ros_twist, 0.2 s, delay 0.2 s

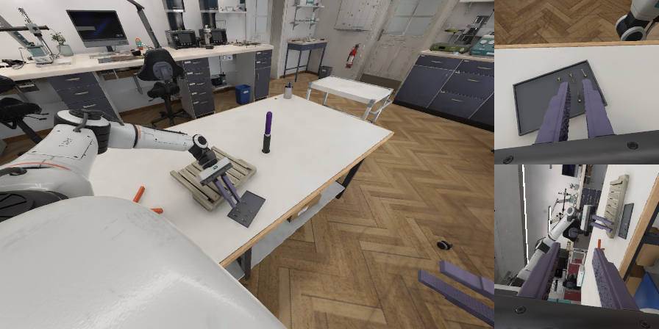R 433 -177 980, 0 100 0, 1 0 -100, 46. L 398 317 818, -5 -73 -68, -100 9 -1, 18. Base. Head 38 42. Camera 135 52 1347, 58 46 -67, 62 -78 0

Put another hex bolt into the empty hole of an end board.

right_twist: {linear: {x: 0.000, y: 0.000, z: 0.000}, angular: {x: 0.00, y: 0.00, z: 0.00}}
right_gripper: {position: 0.046}
left_twist: {linear: {x: 0.004, y: -0.005, z: -0.033}, angular: {x: -0.01, y: 0.01, z: 0.05}}
left_gripper: {position: 0.018}
cmd_vel: {linear: {x: 0.000, y: 0.000}, angular: {z: 0.00}}
head: {pan: 0.00, tilt: 0.00}
